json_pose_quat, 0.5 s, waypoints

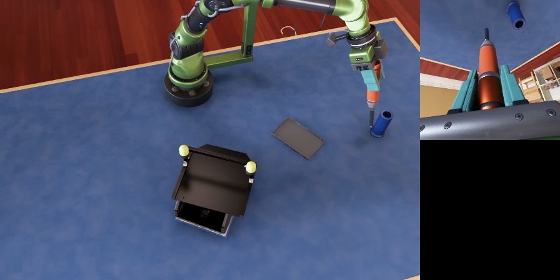R 359 429 296, 38 38 -84, -72 70 0, 35. Camera 962 -178 1086, -55 15 -82, 26 97 0
{"arm": {"position": [0.359, 0.429, 0.296], "rotation": [0.258, -0.375, 0.884, 0.107], "gripper": 0.035}}

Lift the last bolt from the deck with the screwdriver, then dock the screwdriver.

{"arm": {"position": [0.333, 0.522, 0.274], "rotation": [0.208, -0.463, 0.854, 0.113], "gripper": 0.000}}
